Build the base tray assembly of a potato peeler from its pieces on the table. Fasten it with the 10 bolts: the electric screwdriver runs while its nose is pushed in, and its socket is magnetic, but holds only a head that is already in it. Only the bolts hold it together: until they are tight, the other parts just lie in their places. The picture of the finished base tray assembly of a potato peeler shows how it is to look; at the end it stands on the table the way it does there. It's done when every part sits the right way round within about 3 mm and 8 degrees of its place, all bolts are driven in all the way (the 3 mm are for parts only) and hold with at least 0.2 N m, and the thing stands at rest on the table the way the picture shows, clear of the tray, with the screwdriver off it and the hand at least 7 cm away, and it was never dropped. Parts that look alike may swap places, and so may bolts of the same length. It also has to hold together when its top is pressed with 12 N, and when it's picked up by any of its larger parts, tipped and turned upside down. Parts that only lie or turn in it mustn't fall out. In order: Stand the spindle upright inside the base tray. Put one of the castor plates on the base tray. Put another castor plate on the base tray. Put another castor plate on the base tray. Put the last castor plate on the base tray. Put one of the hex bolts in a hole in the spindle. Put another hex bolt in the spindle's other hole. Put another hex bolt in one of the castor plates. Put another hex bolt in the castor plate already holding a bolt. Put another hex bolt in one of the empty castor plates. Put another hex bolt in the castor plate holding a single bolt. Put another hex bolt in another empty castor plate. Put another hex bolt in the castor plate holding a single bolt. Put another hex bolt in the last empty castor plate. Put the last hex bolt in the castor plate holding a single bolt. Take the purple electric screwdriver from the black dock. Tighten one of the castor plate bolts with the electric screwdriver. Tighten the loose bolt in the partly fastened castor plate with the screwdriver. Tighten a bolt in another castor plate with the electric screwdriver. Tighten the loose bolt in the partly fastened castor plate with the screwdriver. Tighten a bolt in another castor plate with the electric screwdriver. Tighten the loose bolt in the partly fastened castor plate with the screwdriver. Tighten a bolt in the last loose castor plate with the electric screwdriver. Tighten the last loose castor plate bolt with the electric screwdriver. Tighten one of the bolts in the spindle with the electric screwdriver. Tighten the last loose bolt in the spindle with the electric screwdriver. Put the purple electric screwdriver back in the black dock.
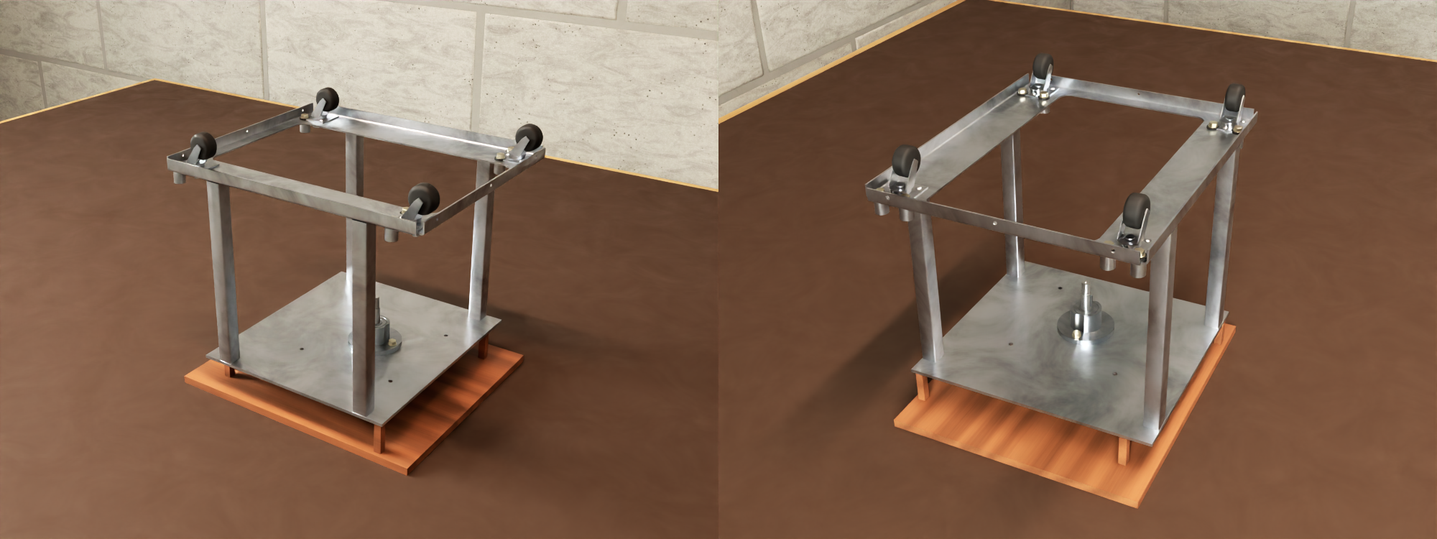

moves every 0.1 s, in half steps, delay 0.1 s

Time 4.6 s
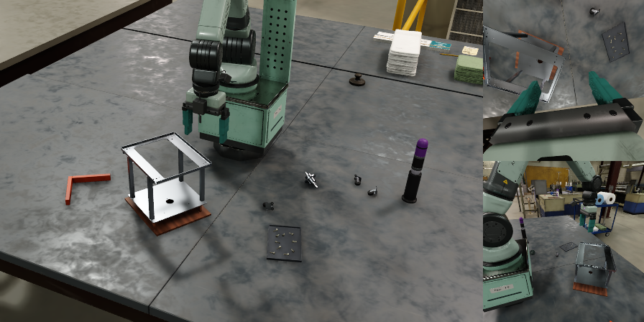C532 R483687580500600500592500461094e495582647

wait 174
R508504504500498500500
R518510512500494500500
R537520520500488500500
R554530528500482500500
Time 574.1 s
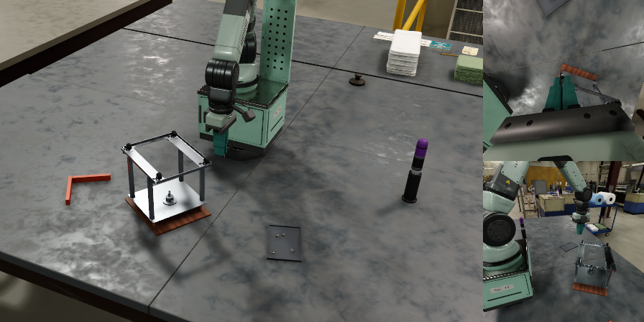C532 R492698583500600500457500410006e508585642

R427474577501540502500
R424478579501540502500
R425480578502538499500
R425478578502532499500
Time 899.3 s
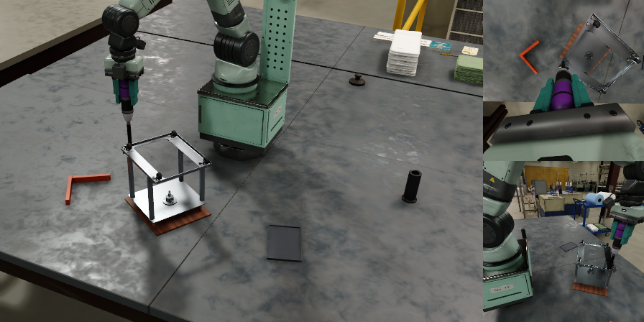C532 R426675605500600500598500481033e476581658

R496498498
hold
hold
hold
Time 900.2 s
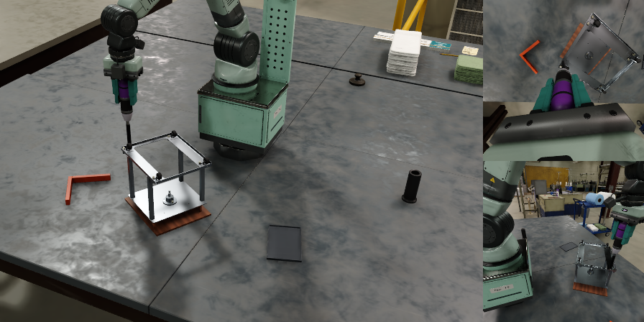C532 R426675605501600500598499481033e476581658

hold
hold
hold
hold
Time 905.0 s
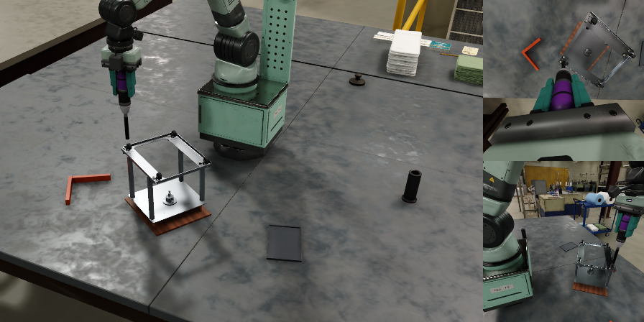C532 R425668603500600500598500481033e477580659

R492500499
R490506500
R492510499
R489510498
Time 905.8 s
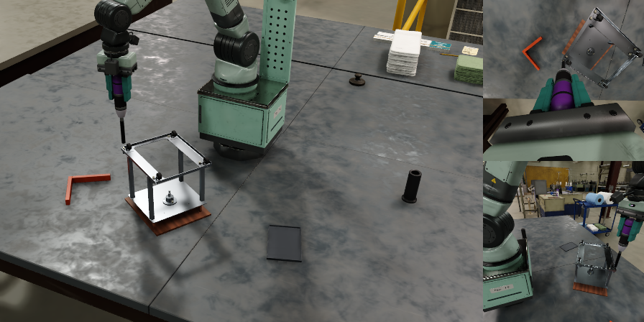C532 R422671602500600500598500481033e475582657

R500508500
R500506500
R500504500
R500502500
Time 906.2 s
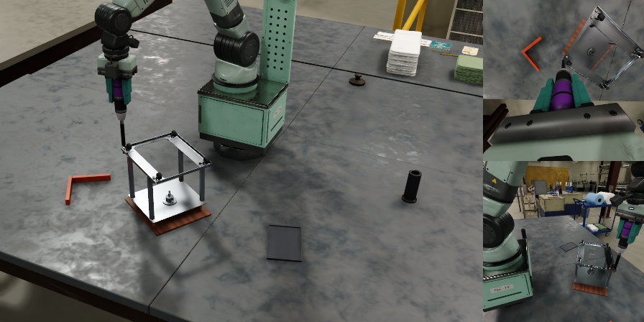C532 R422673602500600500598500481033e474582656

R500502500
hold
R500500500
R500500500
hold
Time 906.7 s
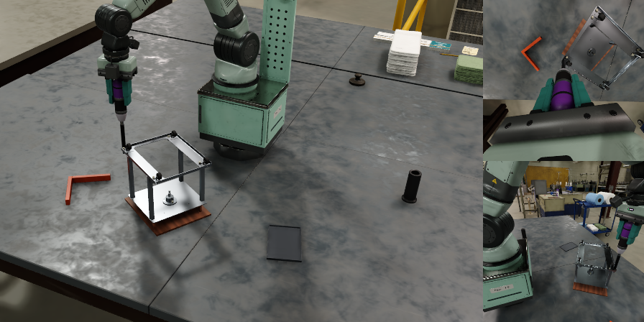C532 R422674602500600500598500481033e474582656

hold
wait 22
R500500500
R500504500
R500508500
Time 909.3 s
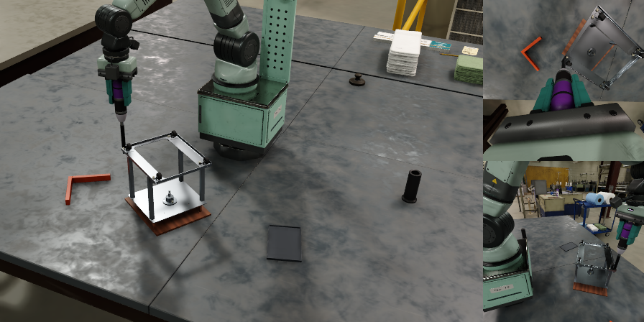C532 R422674602500600500598500481033e474583656

R500510500
R500510500
hold
hold
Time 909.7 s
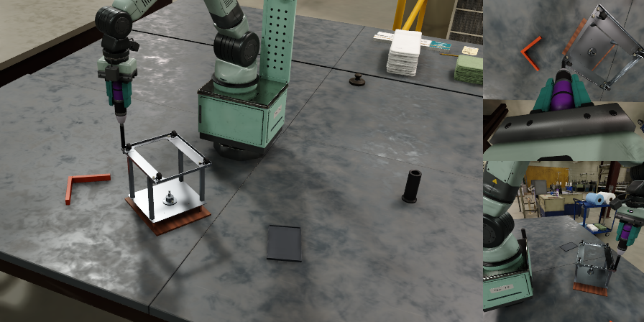C532 R422675602500600500598500481033e474583656

R503508500
hold
R500508500
hold
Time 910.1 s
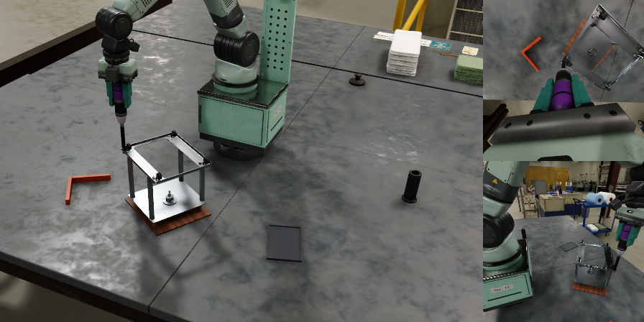C532 R422676602500600500598500481033e474583655

hold
hold
hold
hold
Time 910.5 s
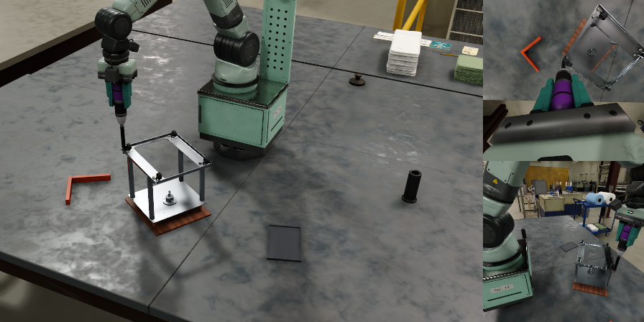C532 R422676602500600500598500481033e473583655

Re493500505
hold
hold
R500508500
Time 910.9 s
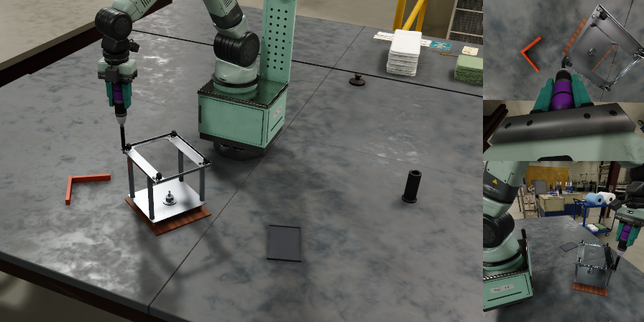C532 R422676602500600500598500481033e473583656

hold
hold
hold
R500508500
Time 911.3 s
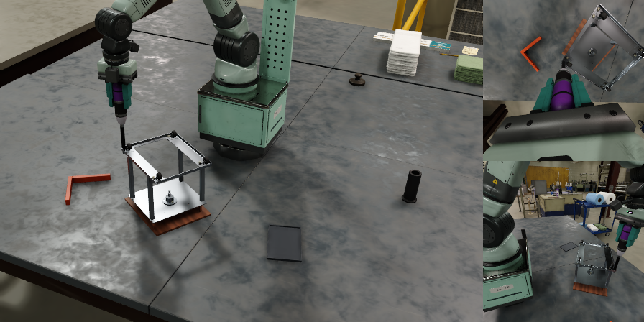C532 R422676602500600500598500481033e473583656

hold
hold
hold
R501508502
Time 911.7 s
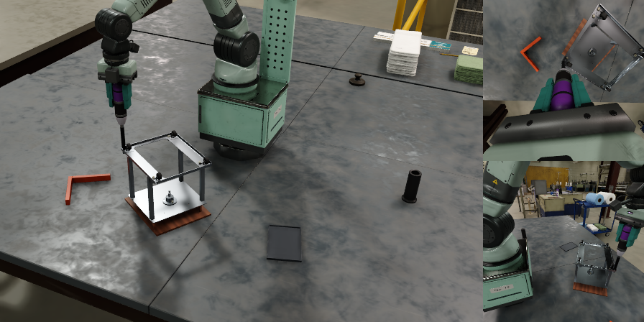C532 R422677602500600500598500481033e473583656

hold
hold
R500508500
hold
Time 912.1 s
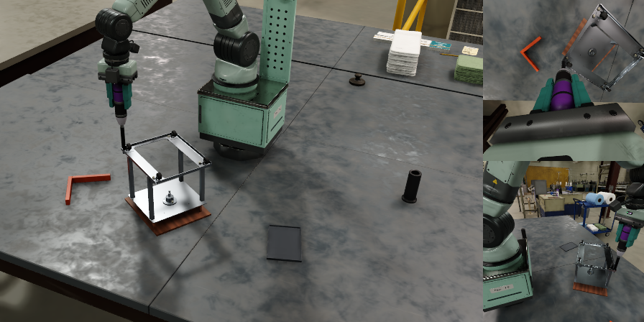C532 R422677602500600500598500481033e473583656

hold
hold
R500508500
hold
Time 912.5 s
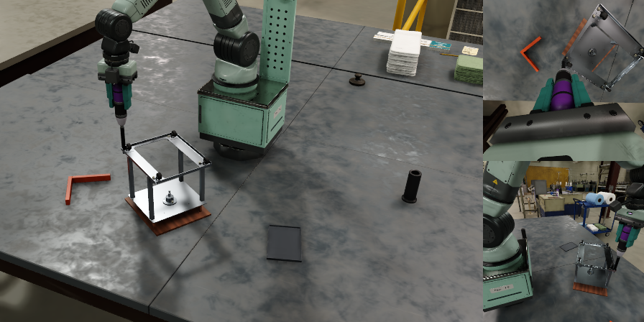C532 R422677602500600500598500481033e473583656

hold
R501508502
hold
hold
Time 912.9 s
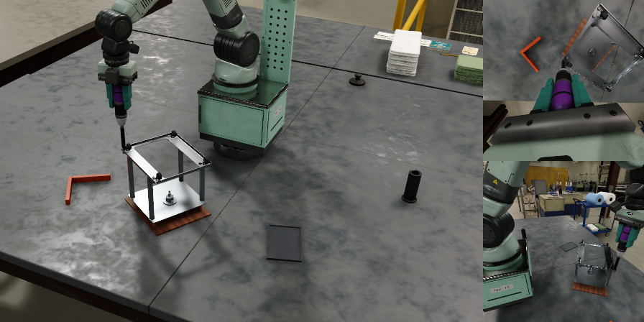C532 R422677602500600500598500481033e472583656

R500508500
hold
hold
hold
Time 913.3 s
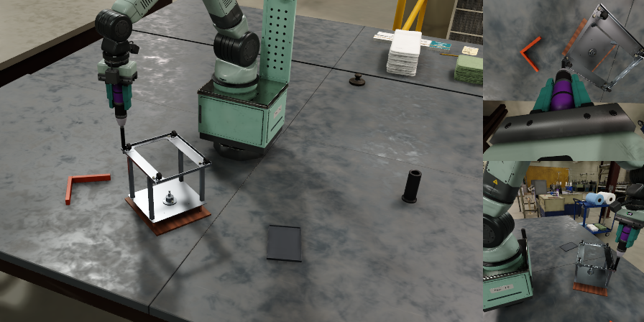C532 R422677602500600500598500481033e472583656

hold
hold
hold
hold
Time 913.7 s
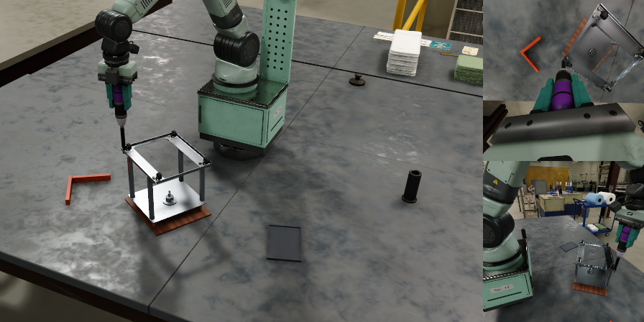C532 R422677602500600500598500481033e472583656

hold
hold
hold
hold
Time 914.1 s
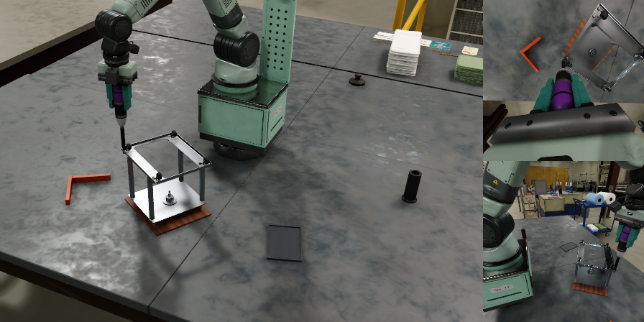C532 R422677602500600500598500481033e472583656

hold
hold
hold
hold
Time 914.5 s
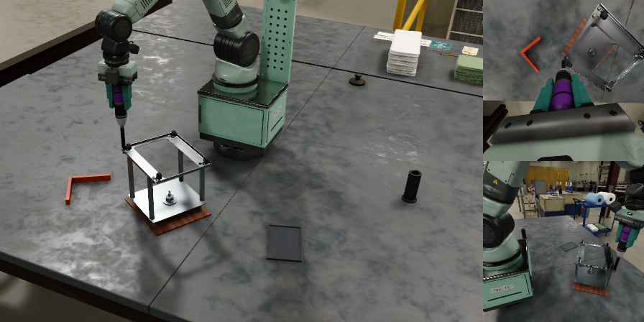C532 R422677602500600500598500481033e472583656

hold
hold
hold
hold
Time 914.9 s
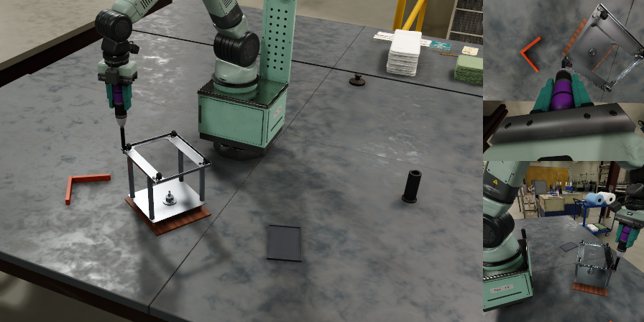C532 R422677602500600500598500481033e472583656

hold
hold
hold
hold
hold
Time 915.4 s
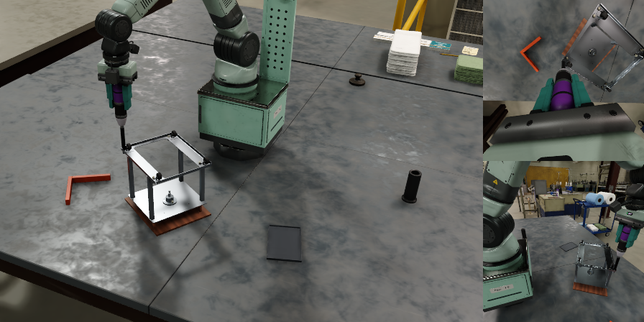C532 R422677602500600500598500481033e472583656

hold
hold
hold
hold
hold
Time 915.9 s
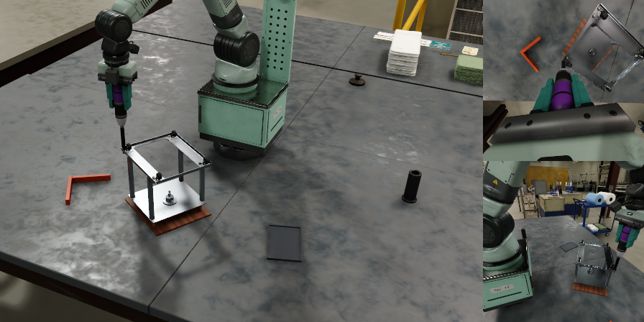C532 R422677602500600500598500481033e472583656

hold
hold
hold
hold
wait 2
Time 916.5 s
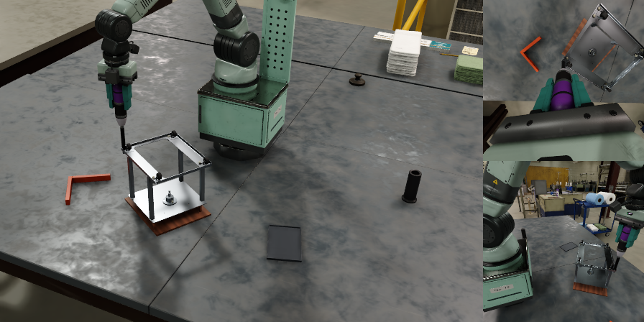C532 R422677602500600500598500481033e472583656

hold
hold
hold
hold
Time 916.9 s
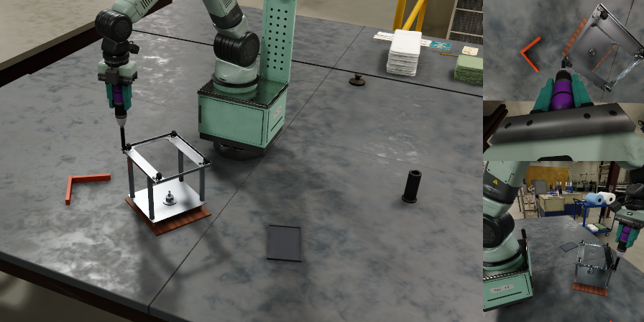C532 R422677602500600500598500481033e472583656

hold
hold
hold
hold
hold
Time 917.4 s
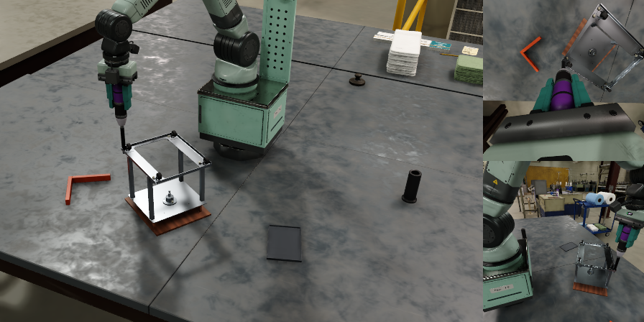C532 R422677602500600500598500481033e472583656

hold
hold
hold
hold
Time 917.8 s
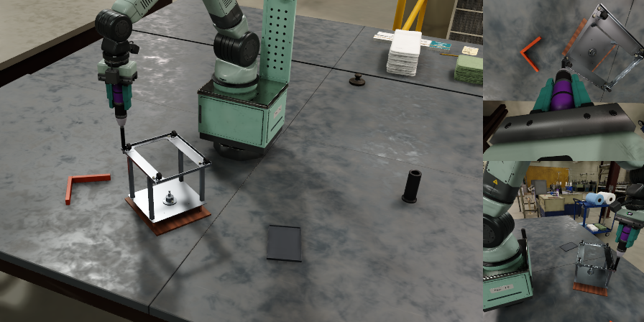C532 R422677602500600500598500481033e472583656

hold
R501504502
R501496502
R501484502
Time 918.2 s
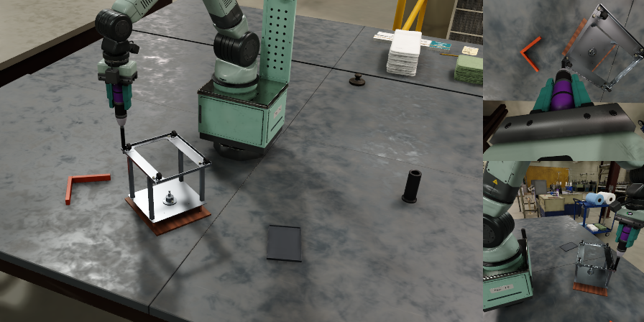C532 R422677602500600500598500481033e472583656

R502472499
R506458501
R511458502
R514468502
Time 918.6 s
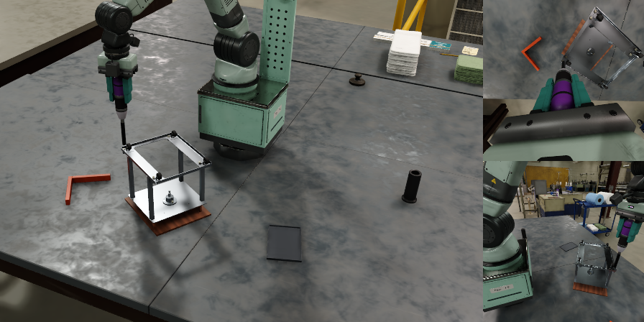C532 R423671602500600500598500481033e474582657

R514484502
R511494502
hold
hold
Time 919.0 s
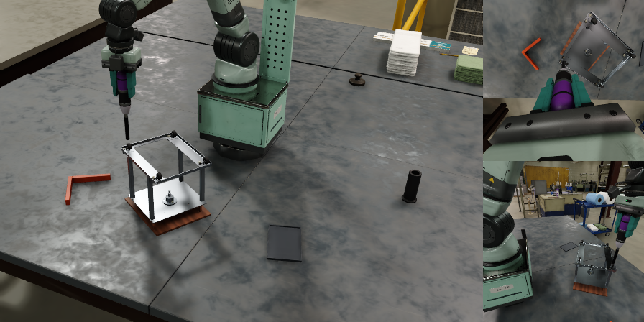C532 R425668603500600500598500481033e476580659

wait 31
R501502504
R503508508
R504510509
R504510509
